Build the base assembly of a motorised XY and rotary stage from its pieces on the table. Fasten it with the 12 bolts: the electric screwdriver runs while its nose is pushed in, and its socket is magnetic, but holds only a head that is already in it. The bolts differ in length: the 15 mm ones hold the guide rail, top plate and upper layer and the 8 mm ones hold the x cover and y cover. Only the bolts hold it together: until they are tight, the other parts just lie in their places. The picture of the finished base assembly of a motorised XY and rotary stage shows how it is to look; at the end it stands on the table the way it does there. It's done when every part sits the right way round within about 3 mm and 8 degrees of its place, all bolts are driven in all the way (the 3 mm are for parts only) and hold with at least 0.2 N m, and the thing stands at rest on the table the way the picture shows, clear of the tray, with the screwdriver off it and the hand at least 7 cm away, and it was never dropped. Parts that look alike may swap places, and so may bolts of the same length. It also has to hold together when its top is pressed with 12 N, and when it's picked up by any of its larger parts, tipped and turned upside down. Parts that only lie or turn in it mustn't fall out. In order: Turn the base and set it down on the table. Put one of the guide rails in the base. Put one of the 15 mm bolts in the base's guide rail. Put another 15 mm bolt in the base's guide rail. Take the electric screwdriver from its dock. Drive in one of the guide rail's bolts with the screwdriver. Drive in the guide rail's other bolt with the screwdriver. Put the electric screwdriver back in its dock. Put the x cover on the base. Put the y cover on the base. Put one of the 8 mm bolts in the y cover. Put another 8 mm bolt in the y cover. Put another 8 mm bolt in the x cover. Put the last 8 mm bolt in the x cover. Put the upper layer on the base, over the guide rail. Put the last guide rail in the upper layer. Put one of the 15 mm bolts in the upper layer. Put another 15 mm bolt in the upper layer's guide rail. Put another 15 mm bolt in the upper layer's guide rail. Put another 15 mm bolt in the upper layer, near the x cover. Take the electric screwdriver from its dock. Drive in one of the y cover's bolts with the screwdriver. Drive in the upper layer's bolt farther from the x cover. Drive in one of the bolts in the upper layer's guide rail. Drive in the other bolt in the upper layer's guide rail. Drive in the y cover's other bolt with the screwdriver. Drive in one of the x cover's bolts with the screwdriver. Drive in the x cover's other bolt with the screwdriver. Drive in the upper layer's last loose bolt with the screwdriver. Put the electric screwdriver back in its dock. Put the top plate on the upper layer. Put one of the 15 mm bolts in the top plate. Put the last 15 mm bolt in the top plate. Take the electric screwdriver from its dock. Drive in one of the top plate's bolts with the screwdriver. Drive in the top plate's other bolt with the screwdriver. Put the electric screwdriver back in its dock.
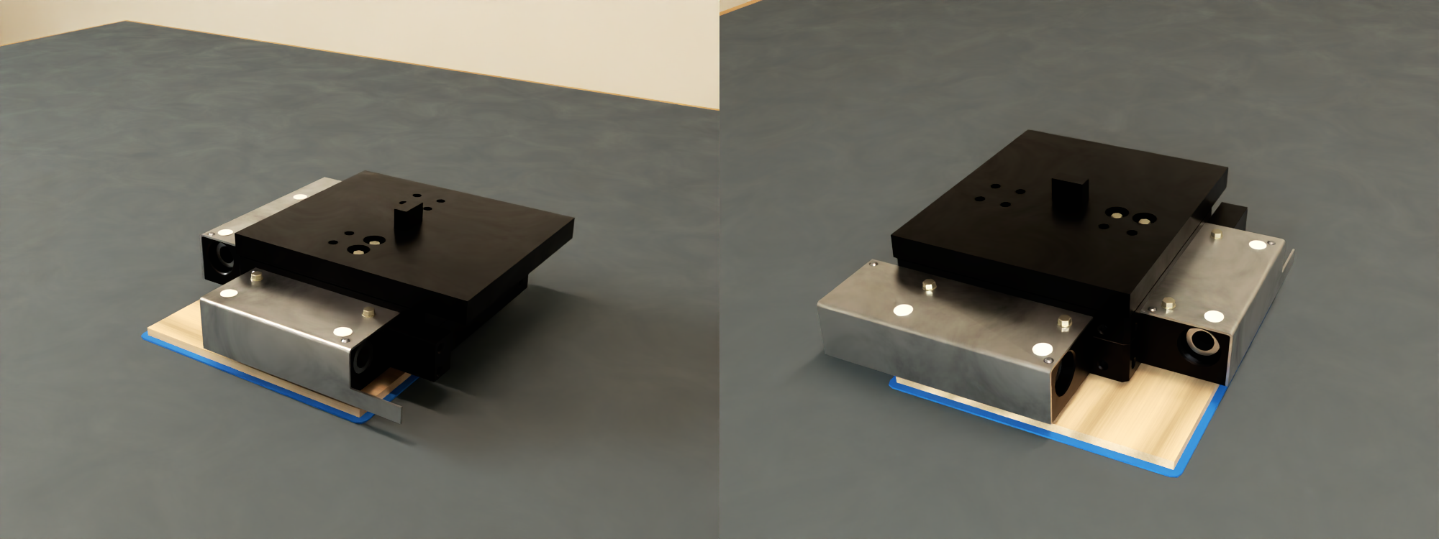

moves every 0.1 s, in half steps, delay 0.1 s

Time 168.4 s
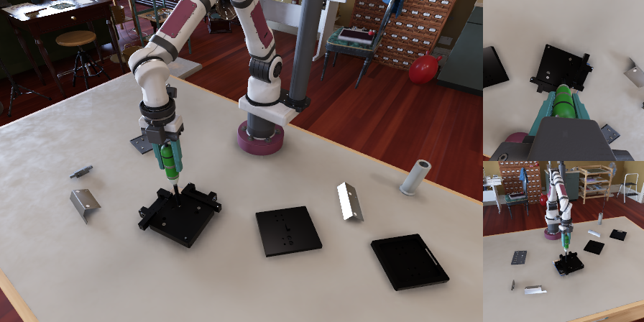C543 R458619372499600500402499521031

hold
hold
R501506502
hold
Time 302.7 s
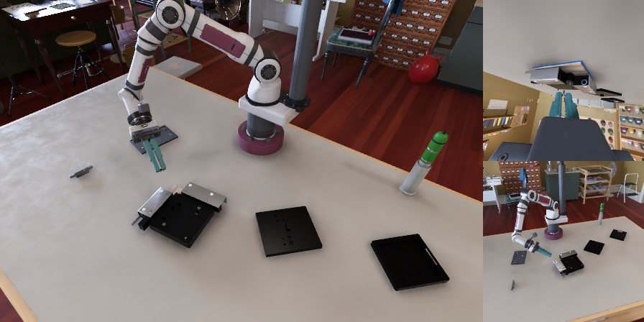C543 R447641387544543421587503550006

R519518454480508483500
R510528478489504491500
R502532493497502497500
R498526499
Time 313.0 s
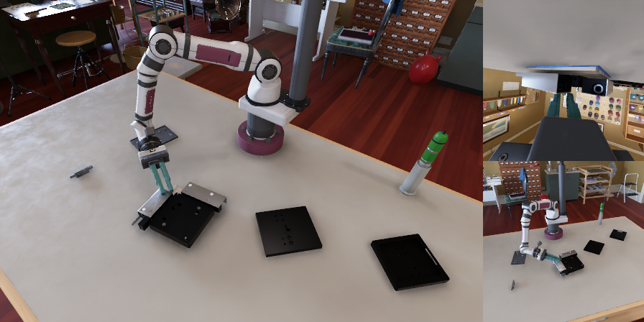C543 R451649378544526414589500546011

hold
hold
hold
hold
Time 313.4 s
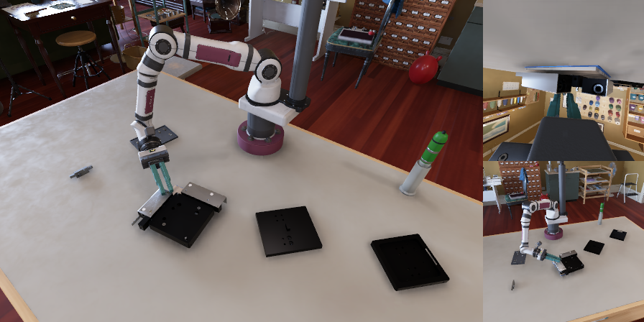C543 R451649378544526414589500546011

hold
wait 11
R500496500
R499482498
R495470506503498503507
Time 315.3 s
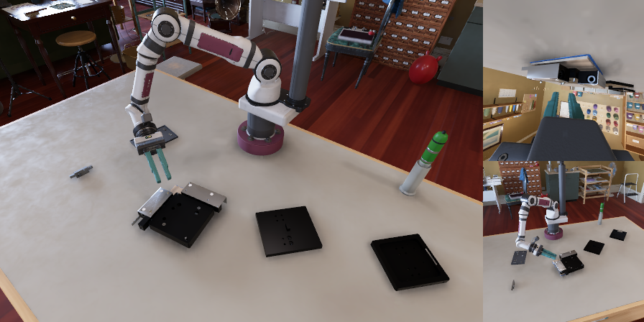C543 R446644390543544421587503550018

R463504610543488533500
R461504612545488532500
R459504613548488533500
R457504612550490533500
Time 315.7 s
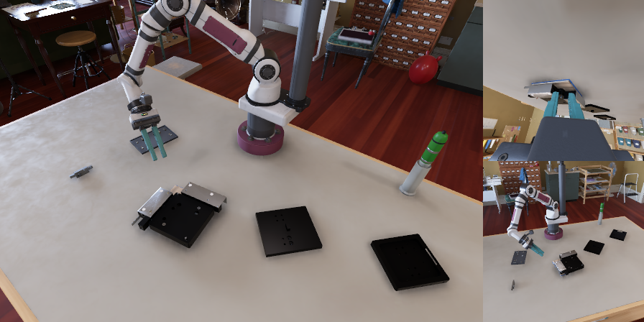C543 R438644414534576444581506558018

R457504612549492531500
R455504612547492532500
R456504614547492530500
R457506612544494528500
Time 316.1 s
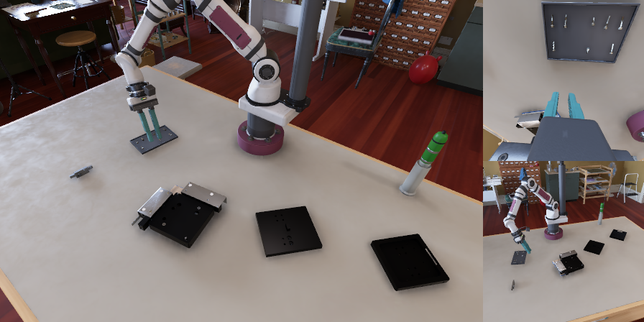C543 R428645440515596478577503564018

R459510611542496527500
R463518599534496523500
R474538566524498516500
R484552536516498510500
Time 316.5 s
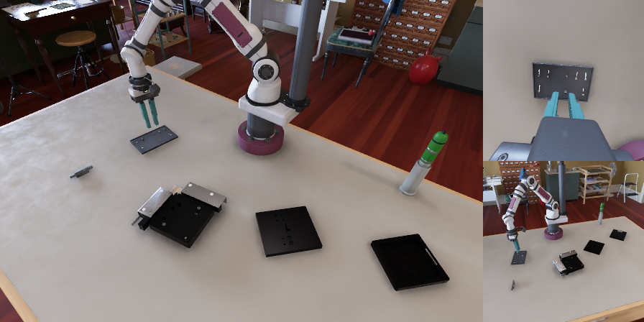C543 R422649457502600497576501565018

R494550514
R499538504
hold
R500506500
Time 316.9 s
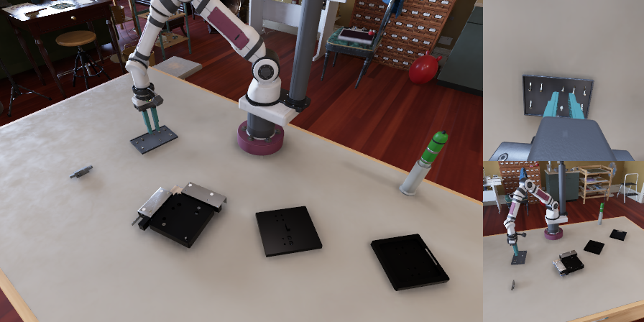C543 R421657459500600500575500566018

hold
hold
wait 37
R500502500500500500494
R498510501500496500500
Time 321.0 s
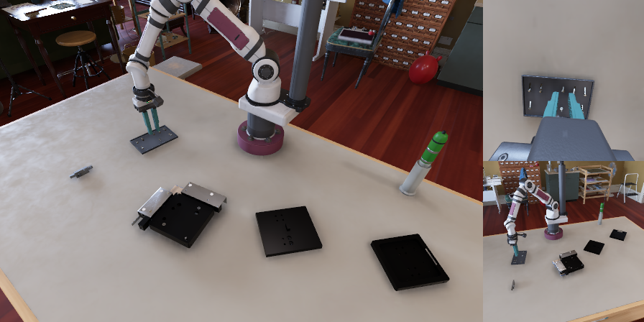C543 R421658459500600500575500566018

R498518499500494500500
R498516499500496500505
R498512499
R500510500
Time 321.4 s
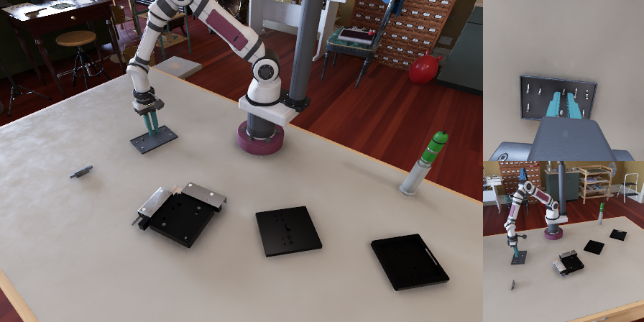C543 R421661459500600500573499568012

R500508500
hold
hold
R500500500500500500488
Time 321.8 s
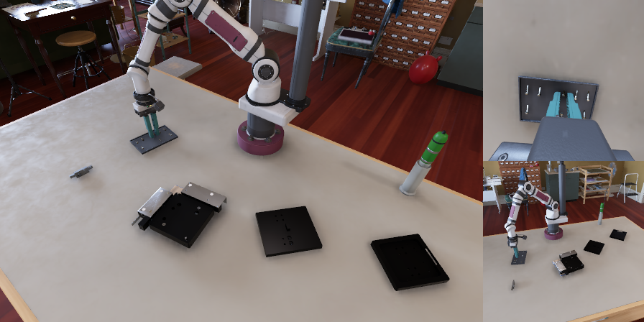C543 R421662459500600500573500568012

hold
hold
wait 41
R500498500
R500484500
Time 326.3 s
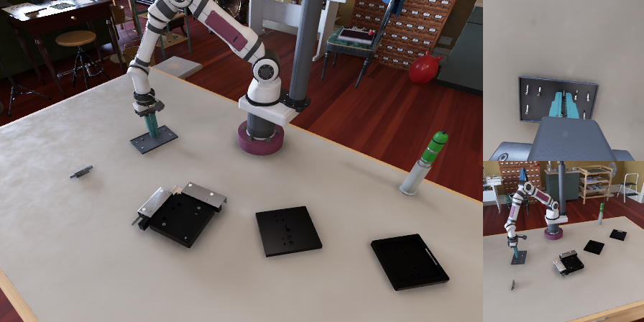C543 R421662459500600500573500568006

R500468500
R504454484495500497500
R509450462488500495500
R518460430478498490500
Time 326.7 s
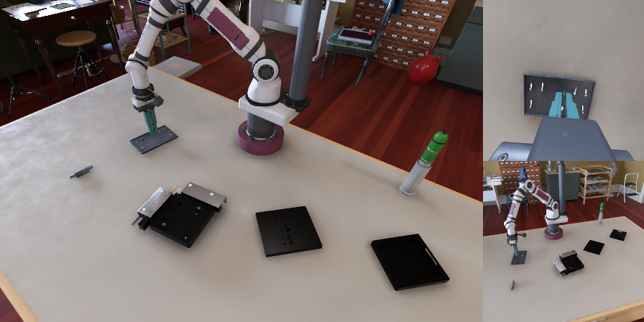C543 R421654456501600498573501568006

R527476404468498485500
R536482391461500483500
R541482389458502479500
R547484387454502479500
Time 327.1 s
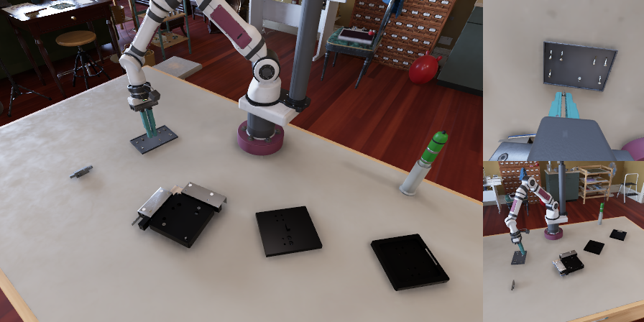C543 R428649436511597476573508567007

R552488390451504477500
R559490394451508475500
R563488399453510475500
R567486404452512473500
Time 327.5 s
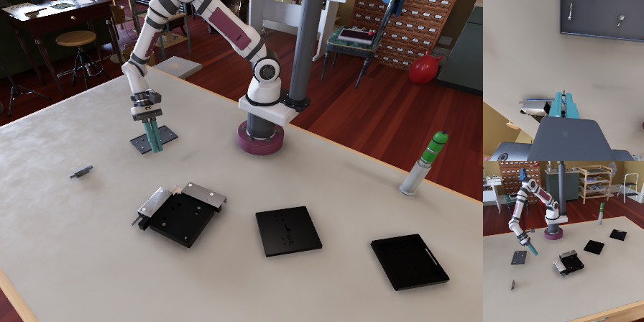C543 R439646413524581446578517560006

R570484407453514470500
R574484413457516469500
R578486420461518468500
R582488425465520469500
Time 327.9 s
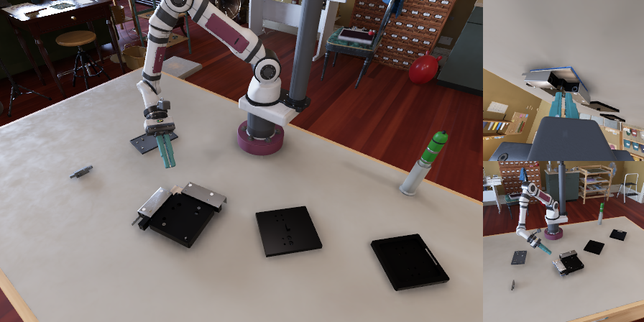C543 R456643392531551420588516544006

R583486429470520470500
R583486435475518474500
R580490440483516478500
R564504455489512485500
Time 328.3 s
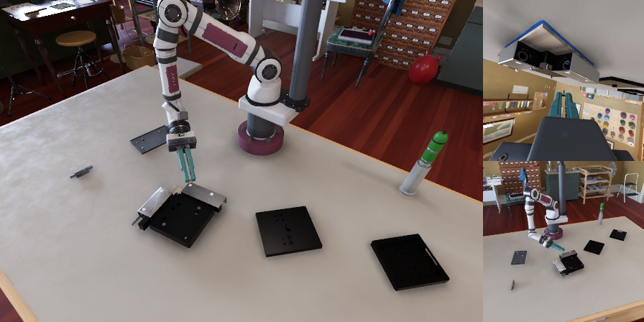C543 R472640378528531409595506531006

R544518472495506491500
R523528487497502497500
R509532495
R502524499
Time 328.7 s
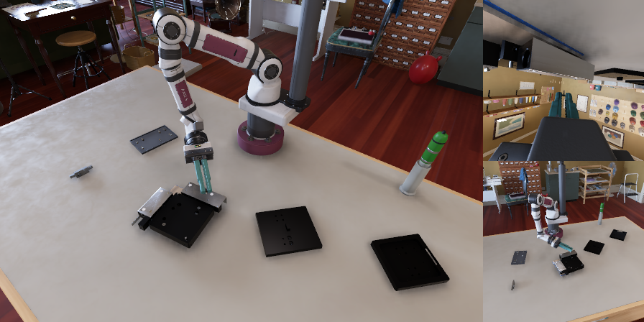C543 R480644373525526407596502527006

R500514500
hold
hold
hold
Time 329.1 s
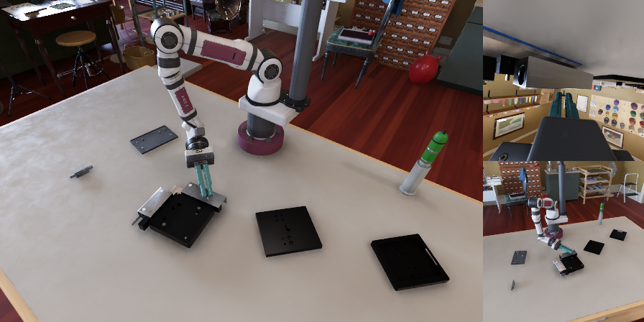C543 R480647373525526407596502527006

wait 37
R500502500502500499500
R498506499504500501500
R498506499505500503500
hold
hold
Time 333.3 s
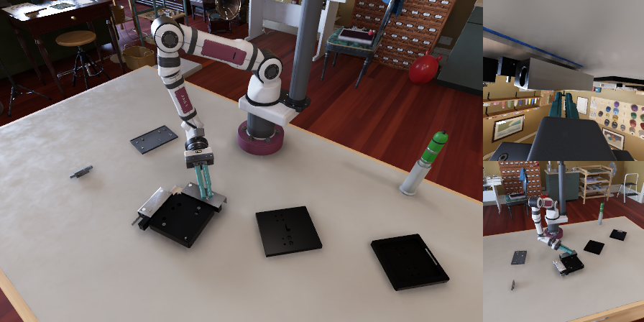C543 R479648373525529408596503527006

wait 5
R500502500
hold
R500502500
R500502500
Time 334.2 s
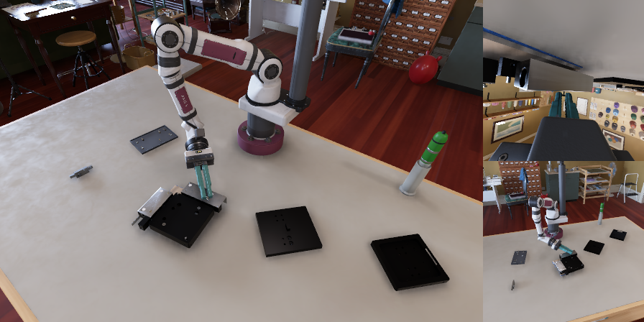C543 R479648373525529408596503527006

R500502500
hold
R500502500
hold
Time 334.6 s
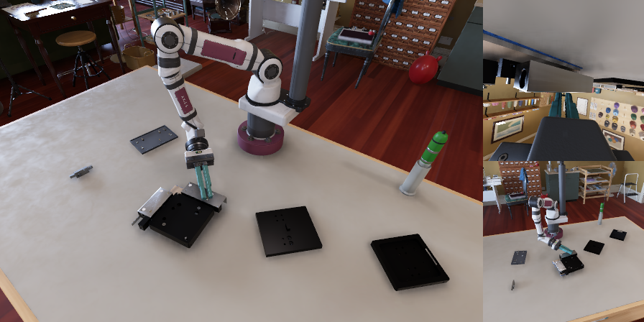C543 R479649373525529408596503527006

hold
R500502500
hold
hold
R500502500
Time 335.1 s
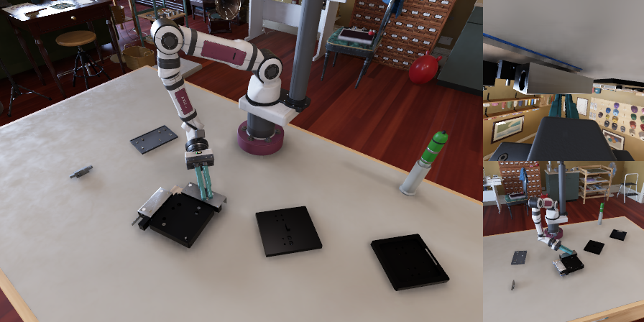C543 R479649373525529408596503527006

hold
hold
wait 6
R500500500500500500514
R500500500500500500505
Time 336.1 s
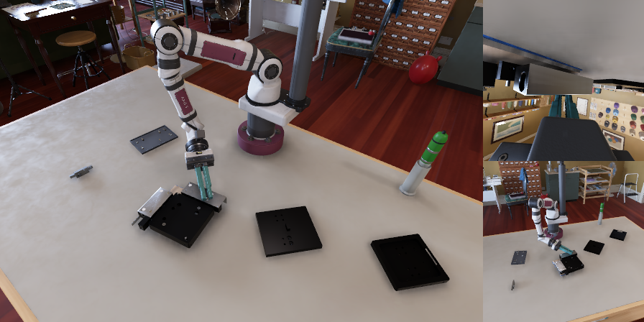C543 R479649373525529408596503527012

hold
hold
hold
hold
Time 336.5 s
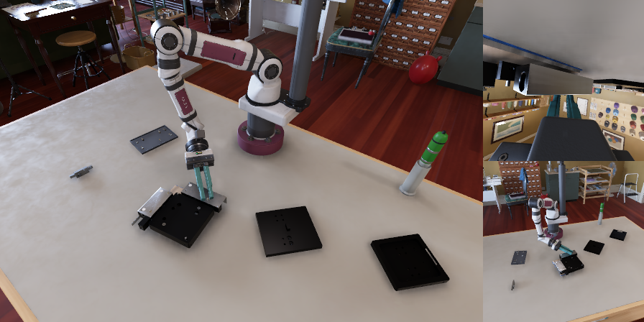C543 R479649373525529408596503527011

hold
hold
hold
hold
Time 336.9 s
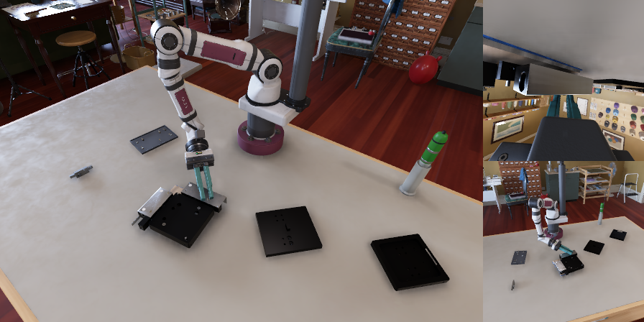C543 R479649373525529408596503527011

hold
hold
hold
hold
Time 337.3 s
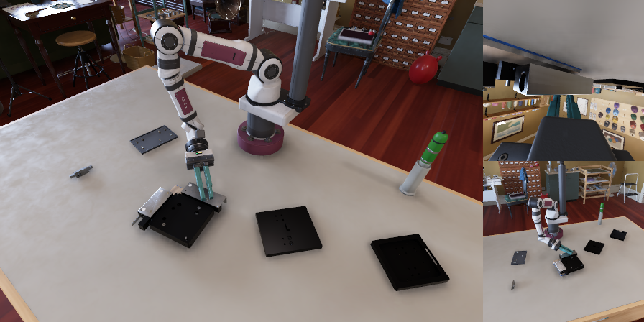C543 R479649373525529408596503527011

hold
hold
hold
hold
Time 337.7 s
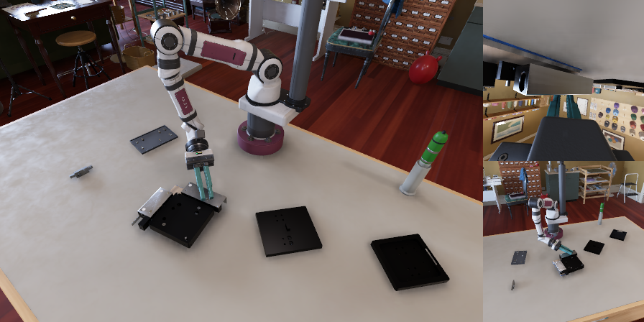C543 R479649373525529408596503527011

hold
hold
hold
hold
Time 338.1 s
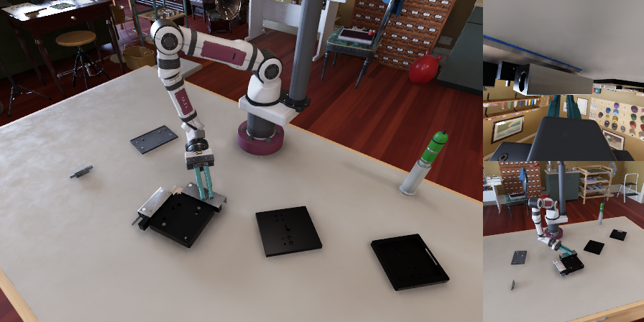C543 R479649373525529408596503527011

hold
hold
hold
hold
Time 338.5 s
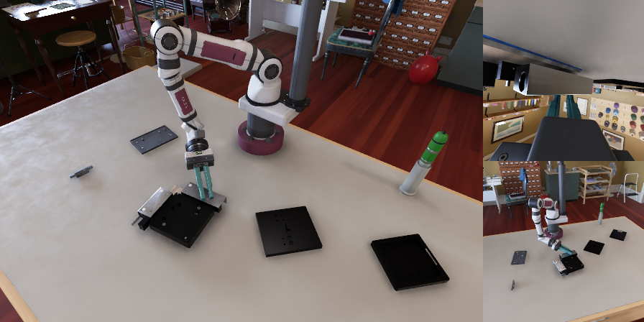C543 R479649373525529408596503527011

hold
R500496500
R500482500
R495470504499498504507
